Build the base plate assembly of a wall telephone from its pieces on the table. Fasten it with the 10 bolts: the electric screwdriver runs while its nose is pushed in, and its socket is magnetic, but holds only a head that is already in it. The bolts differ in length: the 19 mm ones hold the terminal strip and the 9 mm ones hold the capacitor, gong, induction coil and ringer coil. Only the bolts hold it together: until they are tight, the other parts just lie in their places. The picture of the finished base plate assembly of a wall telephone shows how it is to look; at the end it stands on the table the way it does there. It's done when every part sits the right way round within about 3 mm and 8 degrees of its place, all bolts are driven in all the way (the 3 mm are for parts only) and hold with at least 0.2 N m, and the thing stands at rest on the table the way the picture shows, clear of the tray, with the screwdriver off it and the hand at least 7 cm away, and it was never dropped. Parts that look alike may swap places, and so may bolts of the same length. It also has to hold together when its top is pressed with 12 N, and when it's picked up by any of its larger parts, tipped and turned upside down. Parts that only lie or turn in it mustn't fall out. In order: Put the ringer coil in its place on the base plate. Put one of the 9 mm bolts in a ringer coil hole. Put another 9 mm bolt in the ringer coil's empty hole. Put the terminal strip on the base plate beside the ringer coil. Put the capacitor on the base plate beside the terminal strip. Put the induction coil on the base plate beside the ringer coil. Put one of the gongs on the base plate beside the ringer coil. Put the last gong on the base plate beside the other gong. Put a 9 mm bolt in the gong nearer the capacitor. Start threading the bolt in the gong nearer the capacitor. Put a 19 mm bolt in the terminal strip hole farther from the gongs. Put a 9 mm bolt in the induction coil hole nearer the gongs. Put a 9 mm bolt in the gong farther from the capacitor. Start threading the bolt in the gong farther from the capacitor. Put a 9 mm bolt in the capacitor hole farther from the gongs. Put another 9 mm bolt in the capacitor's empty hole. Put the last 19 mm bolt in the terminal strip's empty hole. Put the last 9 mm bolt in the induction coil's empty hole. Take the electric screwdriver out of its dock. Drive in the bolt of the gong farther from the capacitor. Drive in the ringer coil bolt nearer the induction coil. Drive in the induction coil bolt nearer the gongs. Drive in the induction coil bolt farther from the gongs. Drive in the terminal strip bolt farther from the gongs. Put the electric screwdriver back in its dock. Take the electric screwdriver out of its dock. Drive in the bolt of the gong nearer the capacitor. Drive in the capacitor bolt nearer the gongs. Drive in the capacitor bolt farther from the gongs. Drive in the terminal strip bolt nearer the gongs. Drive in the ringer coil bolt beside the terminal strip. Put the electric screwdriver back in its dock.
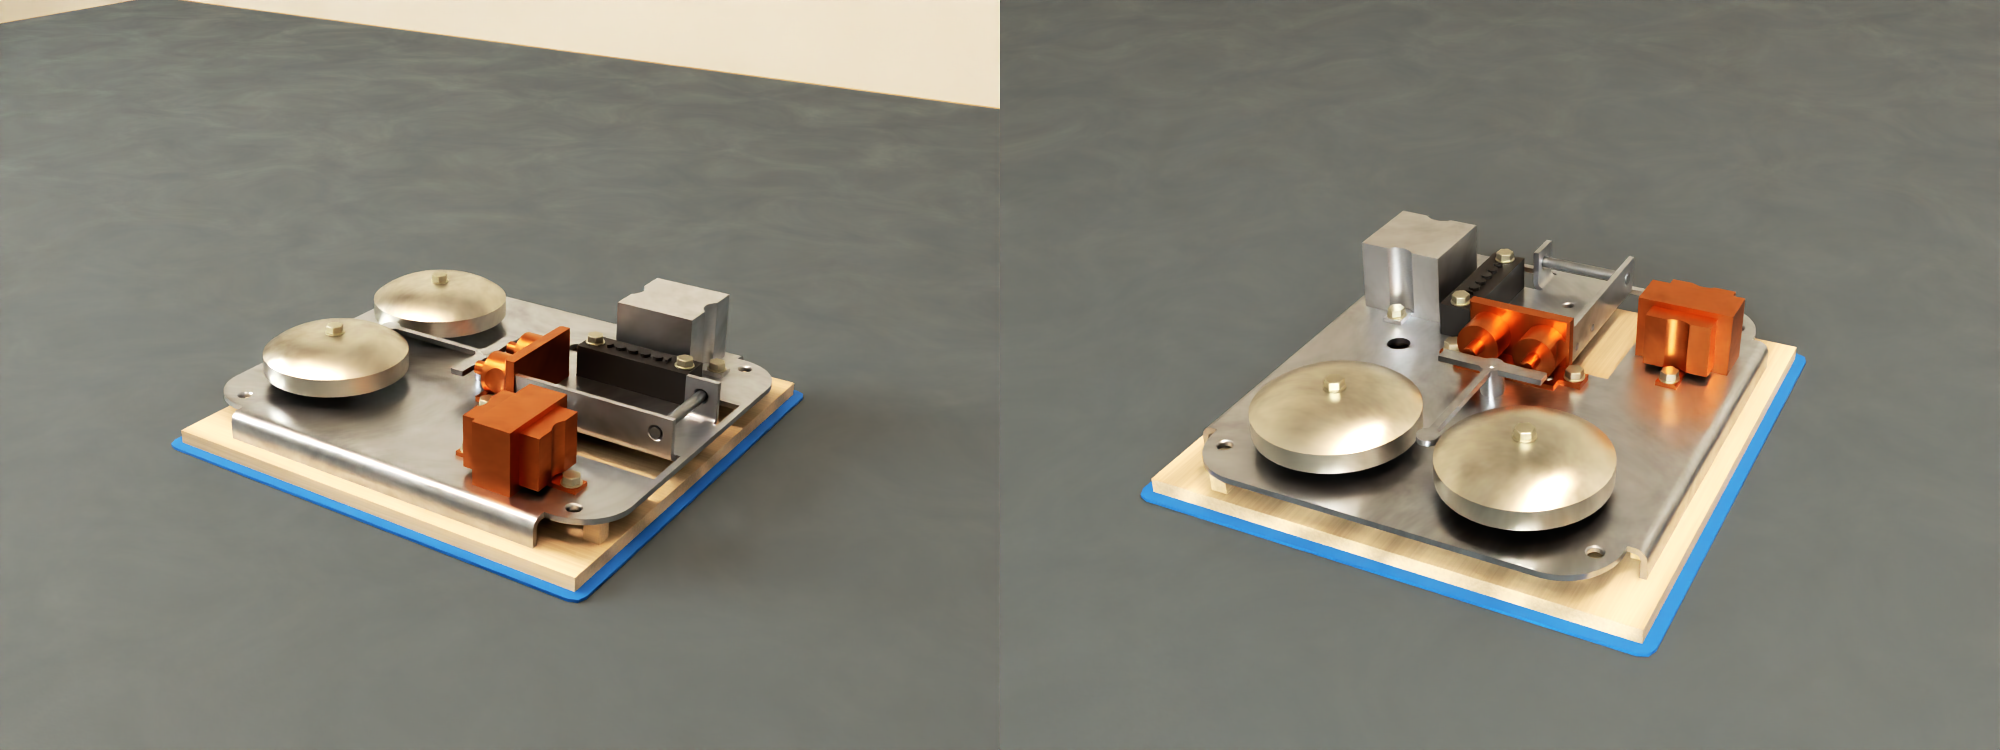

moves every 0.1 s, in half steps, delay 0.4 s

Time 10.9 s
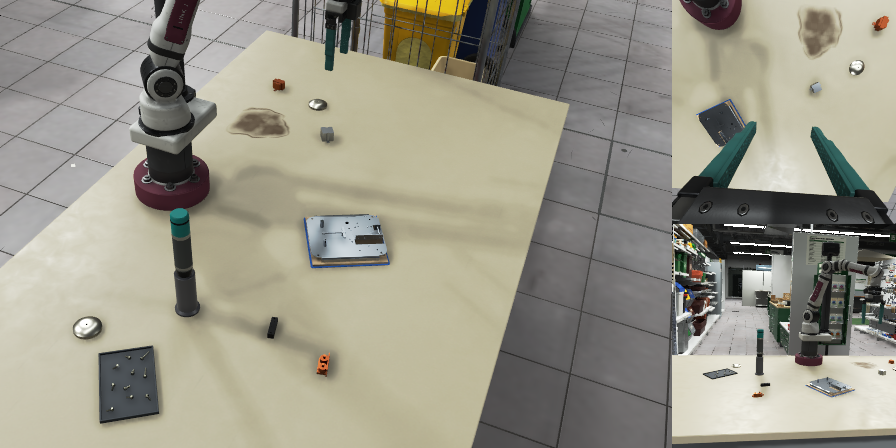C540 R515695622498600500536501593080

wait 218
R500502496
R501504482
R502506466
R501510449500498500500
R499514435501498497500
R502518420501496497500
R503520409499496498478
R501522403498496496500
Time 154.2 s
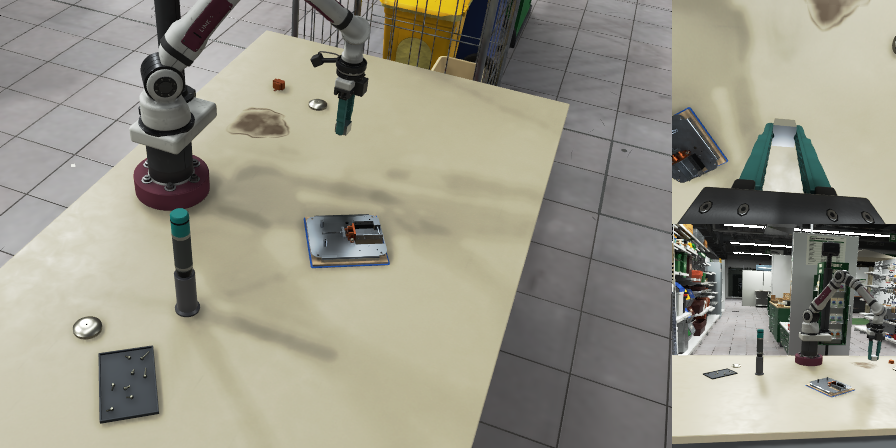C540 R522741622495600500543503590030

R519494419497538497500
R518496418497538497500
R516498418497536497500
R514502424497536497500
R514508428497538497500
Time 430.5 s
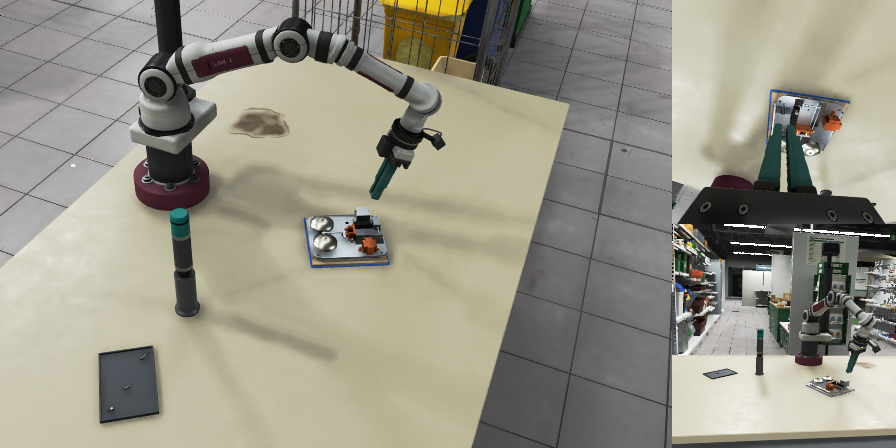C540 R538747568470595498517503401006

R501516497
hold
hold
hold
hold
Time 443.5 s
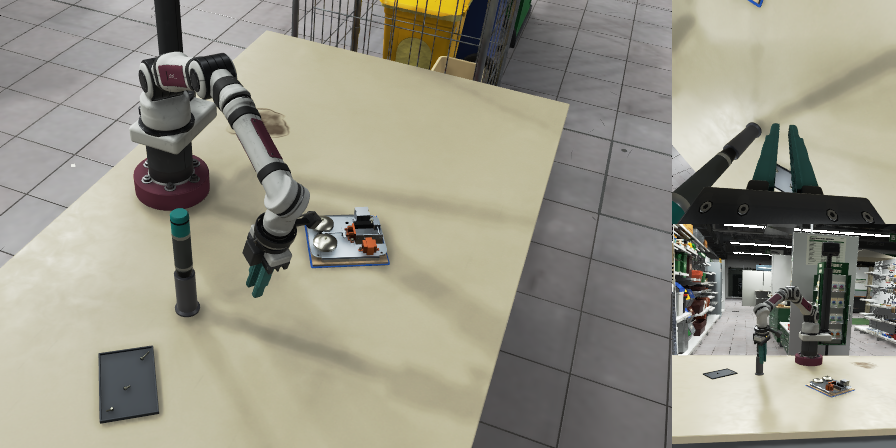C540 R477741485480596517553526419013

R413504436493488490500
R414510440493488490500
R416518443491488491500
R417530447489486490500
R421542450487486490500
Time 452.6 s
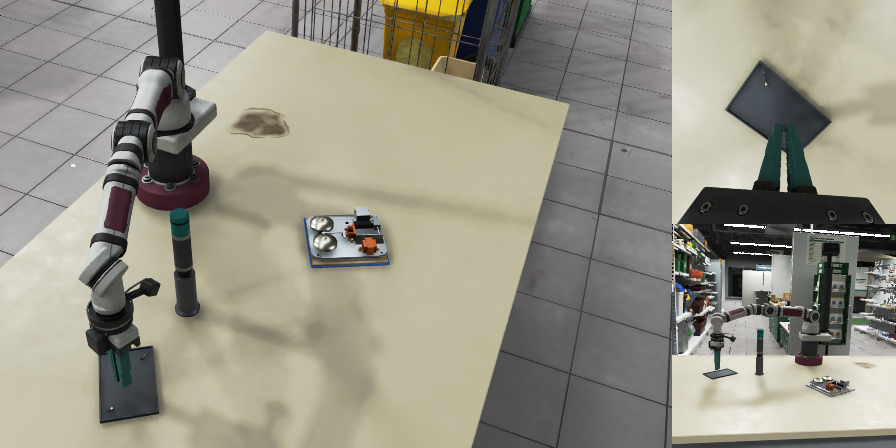C540 R427759448500600501576501435006

R556470538507464506500
R561478543508462503500
R561486545508462503500
R561492549506464504500
R561496554506464504500
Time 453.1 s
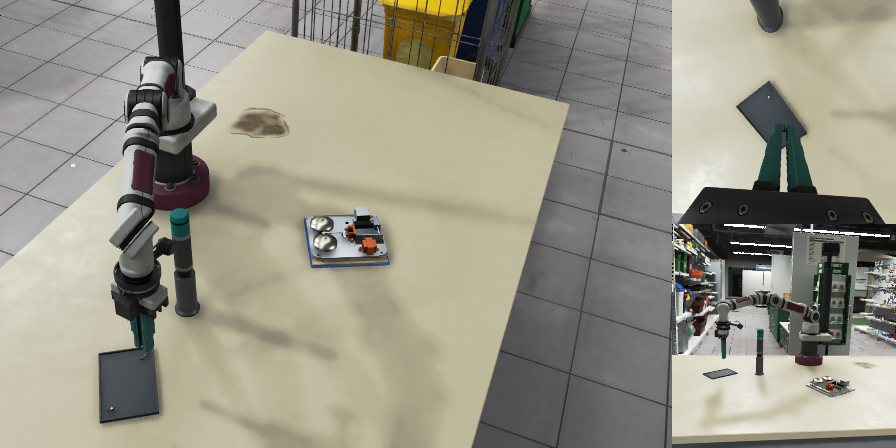C540 R438743455494600504591507459006

R558496557505462502500
R553498560504462500500
R545498563504462500500
R537498564506462499500
R533500564505464498500
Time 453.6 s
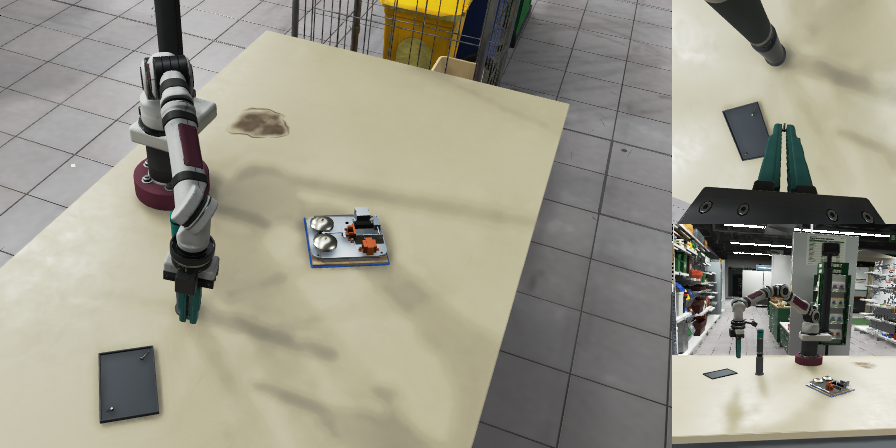C540 R454740468488599506599512493006

R526502563505464496500
R520502561507462495500
R516502561505462496500
R513504560504464494500
R509508560503464492500
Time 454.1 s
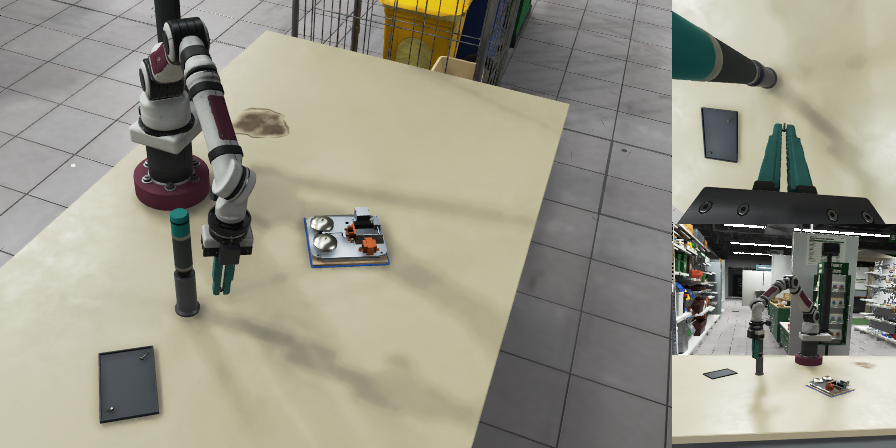C540 R466740485487599504595511529006

R504510559503464492500
R500512559503464492500
R497516558503462492500
R496520554502462495500
R496522550500464496500
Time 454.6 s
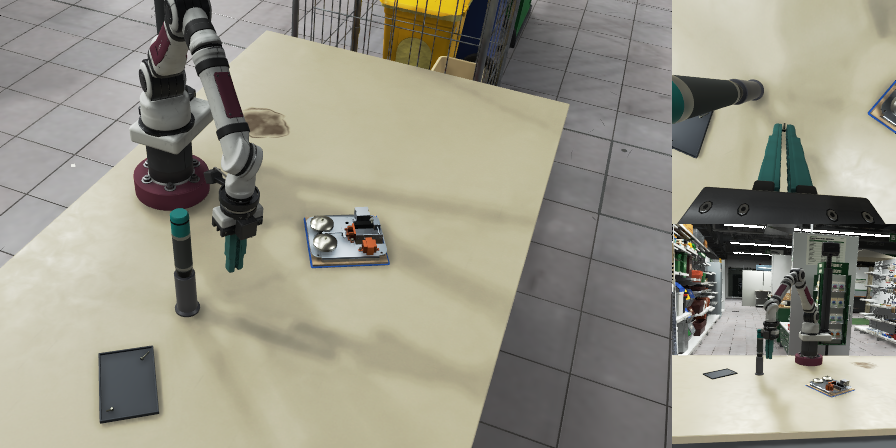C540 R469741502492600503579505561006

R499530547498464496500
R501540541498464496500
R500552530499472498500
R498560521499480498500
R499560512
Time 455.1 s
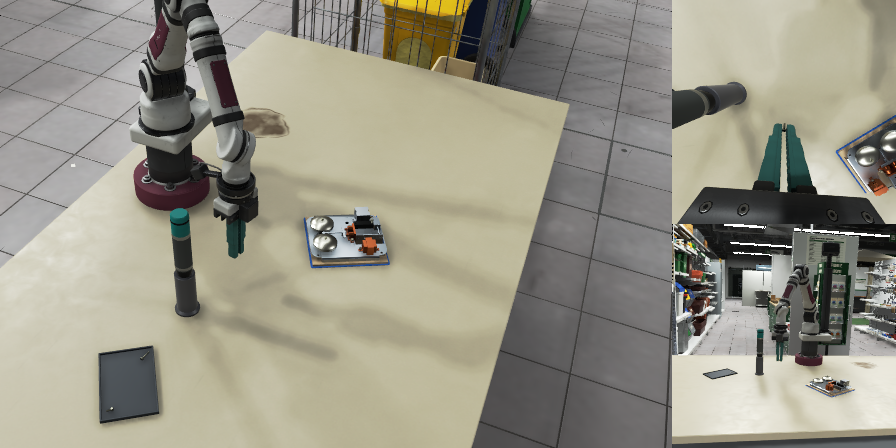C540 R469747516497600501553501585006

R500552504
R498538501
R498524501
R498512501
hold
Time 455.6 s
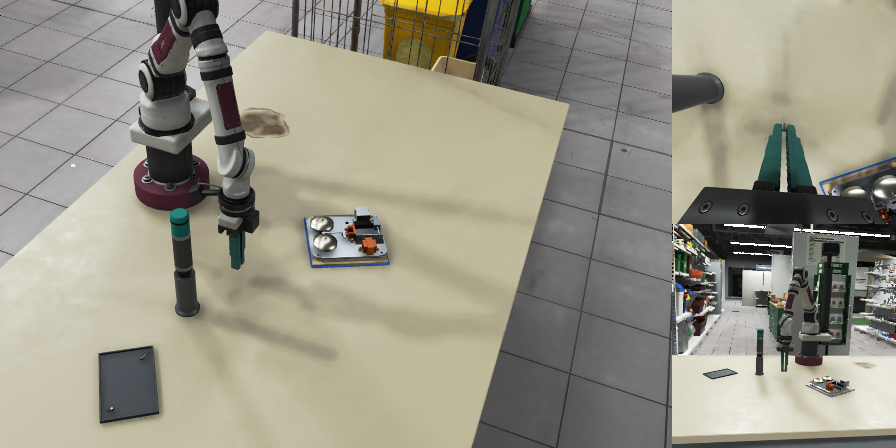C540 R469762523498600500536501593006

R500500500
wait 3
R498504501
R498506501
R500506500
hold
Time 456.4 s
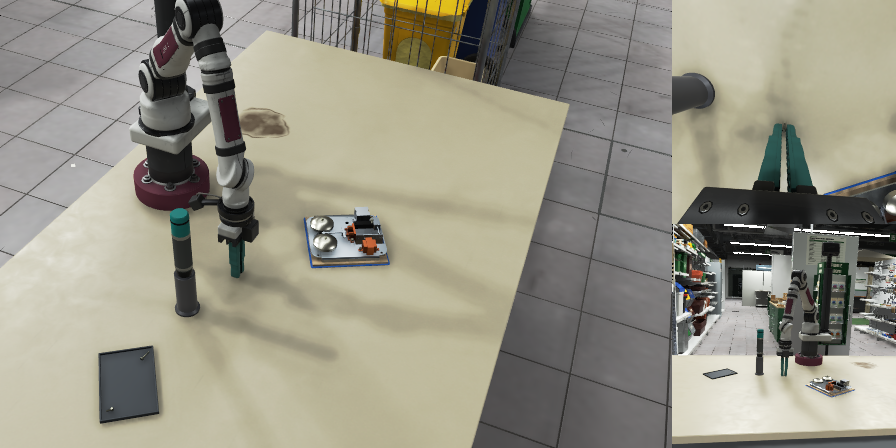C540 R468766523499600499536501593006

hold
R500500500500500500514
R500500500500500500507
hold
hold
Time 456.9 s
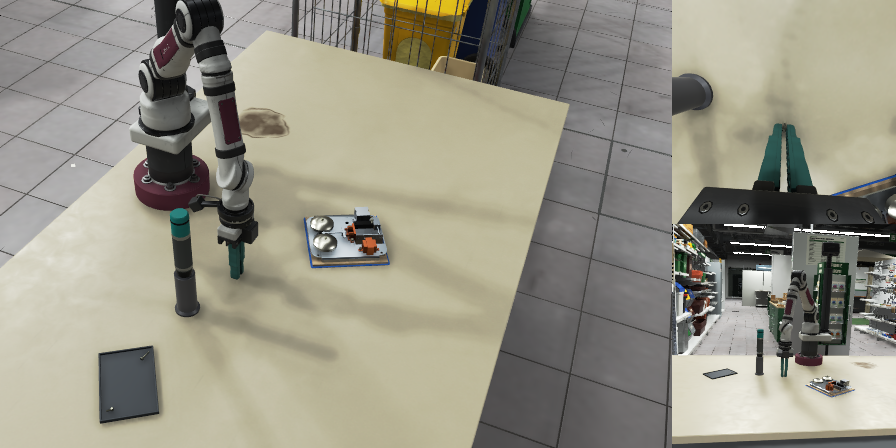C540 R468768523498600499536501593006

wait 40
R500490500
R498476501
R499458503
R499440503501500502500
R498434501505498507500
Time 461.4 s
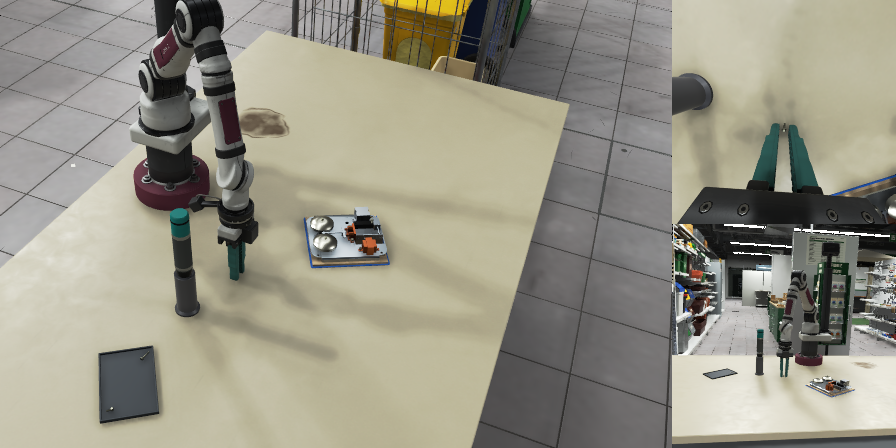C540 R468768523499600499536501593013

R498440501513496514500
R498454501516496521500
R499468498518496527500
R498478496518498531500
R499486494519498533500
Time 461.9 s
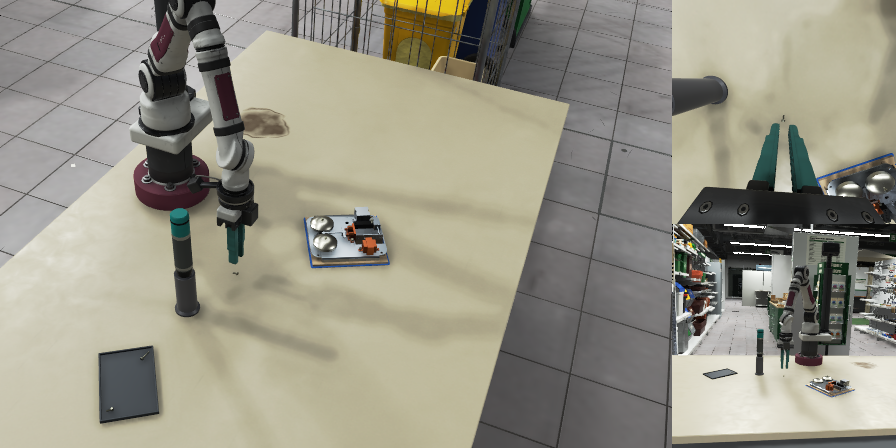C540 R468755523497600500536501593013

R502492495517498534500
R503494497515498535500
R500494496515498533500
R497494497515498533500
R495494498514498536500
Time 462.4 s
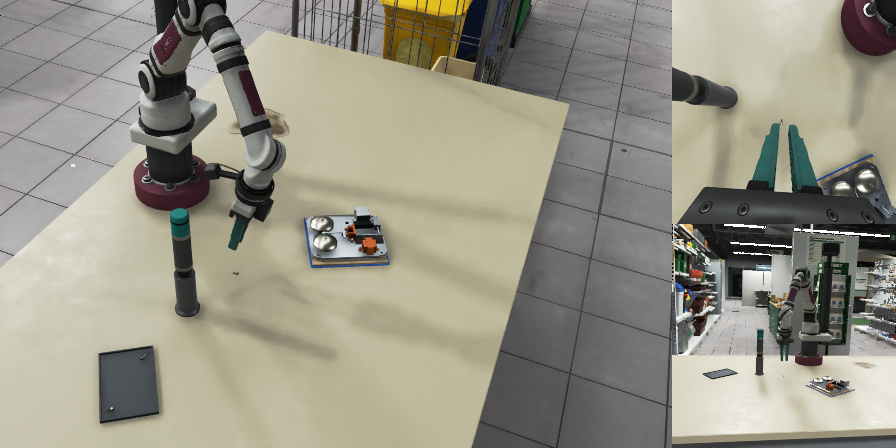C540 R467746523475596514534495594013

R497494497514498536500
R498498501511498535500
R499504503509500535500
R500518504507502536500
R499534507505502535500
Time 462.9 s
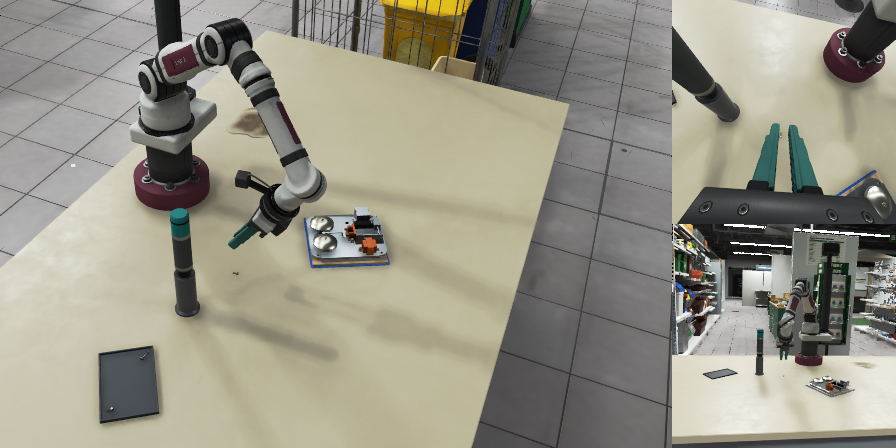C540 R467744522444578527534492594013

R500552509501502528500
R501568506499502518500
R499566503500500509500
R499556503
R500540500
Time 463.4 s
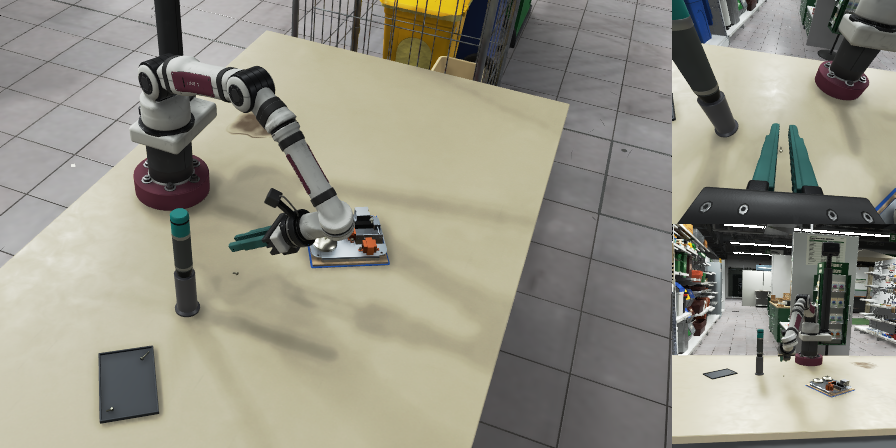C540 R467747523422553533537496593013

R500526500
R500514500
hold
hold
hold
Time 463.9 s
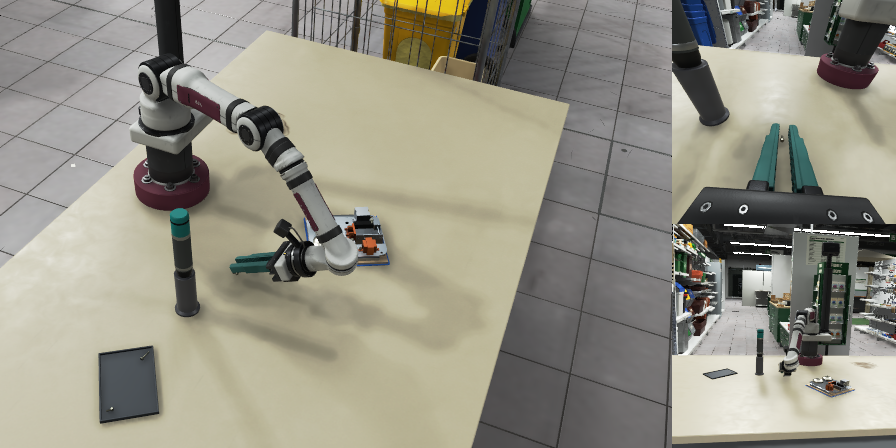C540 R466762524417545534537499593013

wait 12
R500502500
R500506500
R500508500
R500508500
R499506498
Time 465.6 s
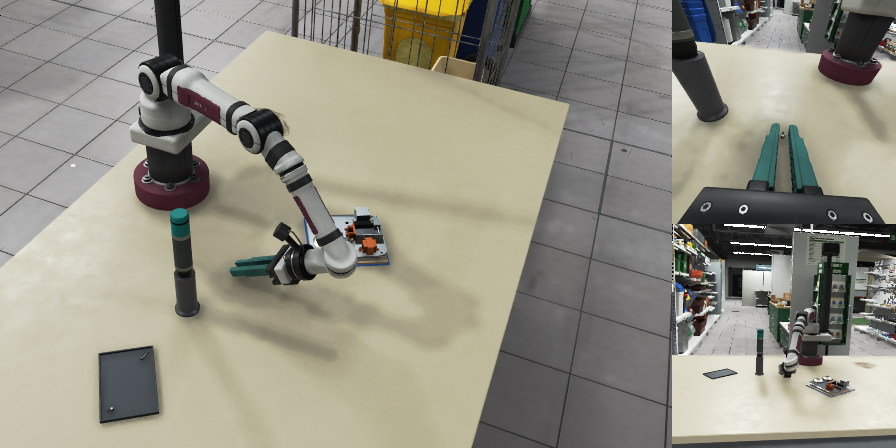C540 R466764524418546534537499593013

R500504500
hold
hold
R500500500500500500487
hold
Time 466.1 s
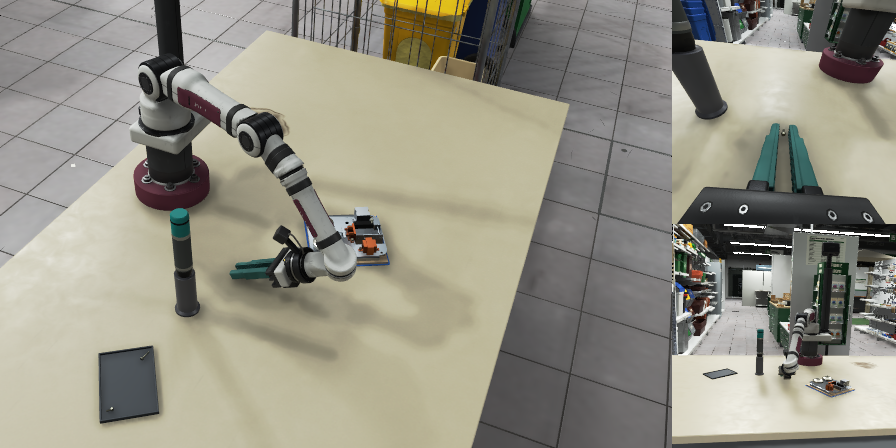C540 R466766524418546534537499593013

hold
hold
hold
hold
hold
hold
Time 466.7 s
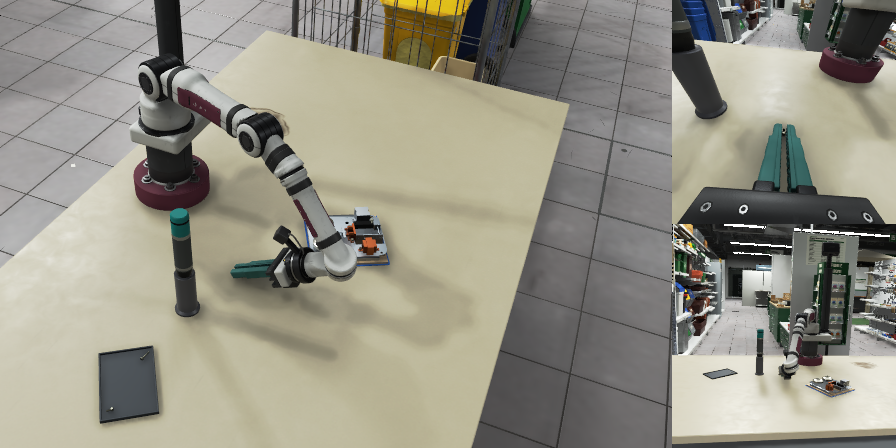C540 R466766524418546534537499593006

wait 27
R501488502
R501474502
R501454502
R503438501499500498500
R517430503500496489500
R532430508502490479500
R541444514503486472500
R546462519502486471500
R549478526499486468500
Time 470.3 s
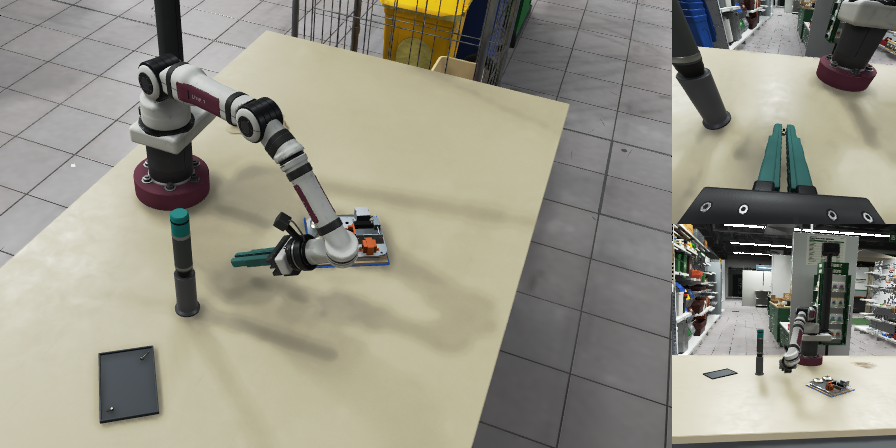C540 R467756524418547533537499593006

R552490534498486466500
R556496538495488465500
R562498540495492465500
R562500547495492463500
R559500550495492463500
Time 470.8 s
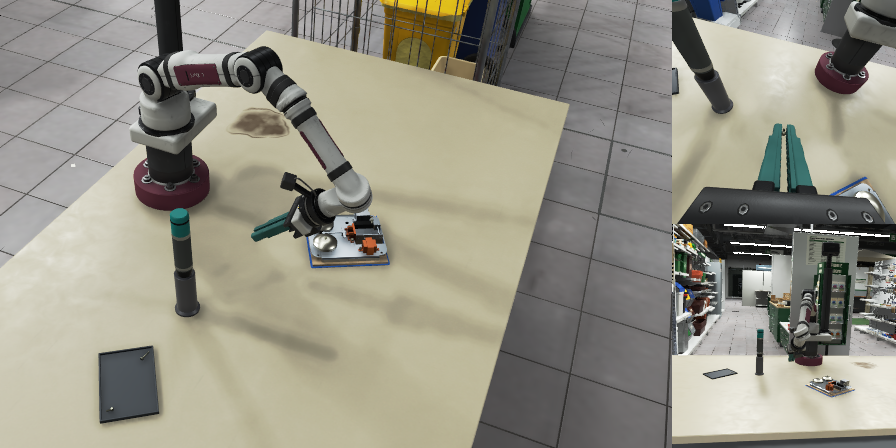C540 R477744527428565524525492596006

R558500551495494463500
R555500550496492462500
R556498547495492463500
R556498547495492465500
R557498549495490465500
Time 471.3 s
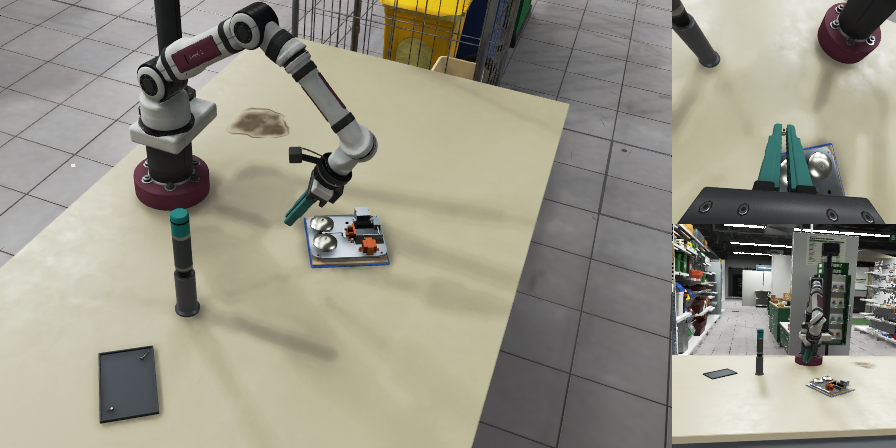C540 R494743540453588512510491599006

R556496547495490463500
R553498546496490462500
R553504545497490464500
R551514536495490465500
R548526529494488468500
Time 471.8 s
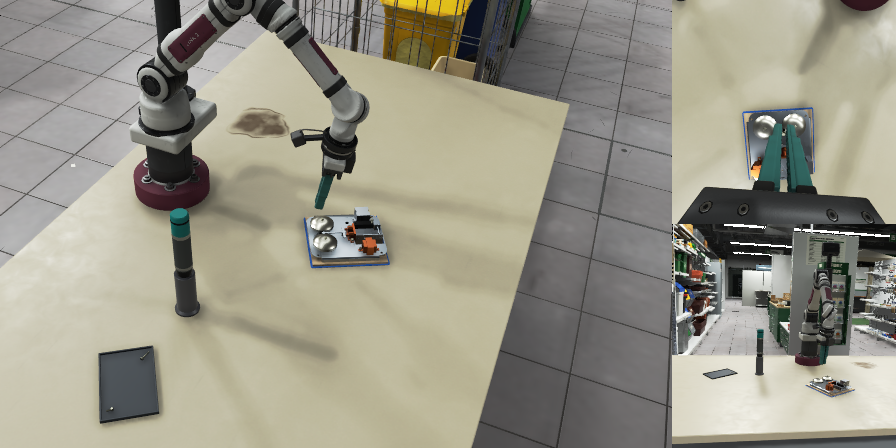C540 R510743554484599504500496600006

R536544521496490476500
R522560510497494484500
R511562504
R501554502
R498540501499500498500
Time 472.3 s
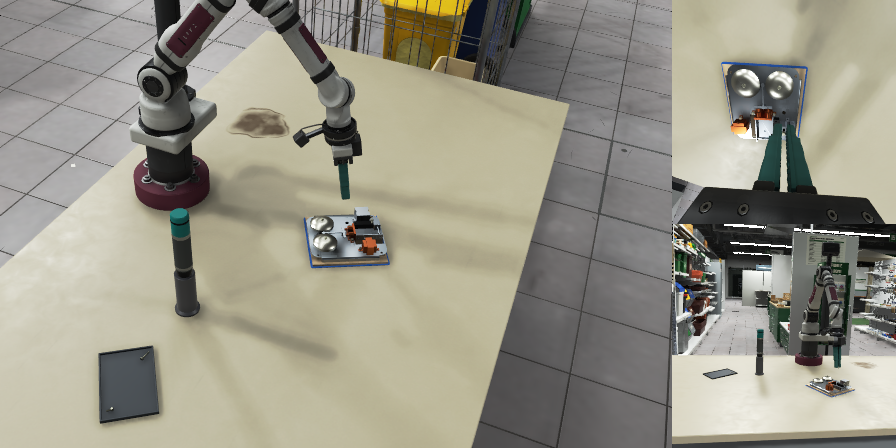C540 R524745565516599499489503599006

R500526500
R500514500
hold
hold
hold
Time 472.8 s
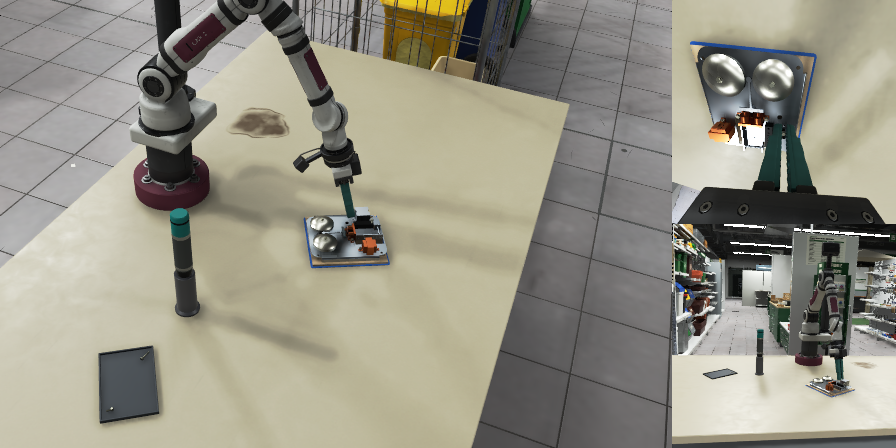C540 R527760567524597498487505599006

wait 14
R502500499
R503500501
R503502501
hold
R498502501
R498502501
